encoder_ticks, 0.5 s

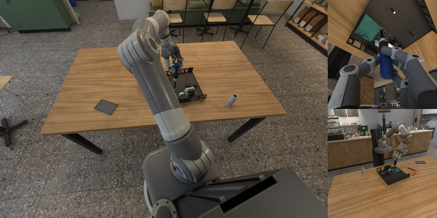R joints -19 48 -52 75 -15 99 3, 612 -195 224, -29 -25 -92, 48 -87 8, 25, tips 0 -17 175, 30 5 173, 0 32 180, -30 9 175. Torso joints 685. Base. Head -22 57. Camera 6 130 781, 51 -20 -84, -37 -93 0
1837,2590,1459,2900,1878,3169,2080,25,0,-17,175,30,5,173,0,32,180,-30,9,175,685,0,0,2048,1798,2695

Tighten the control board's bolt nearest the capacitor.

1836,2588,1458,2900,1878,3169,2080,10,0,3,166,30,5,173,0,-2,168,-30,10,176,685,0,0,2048,1799,2696
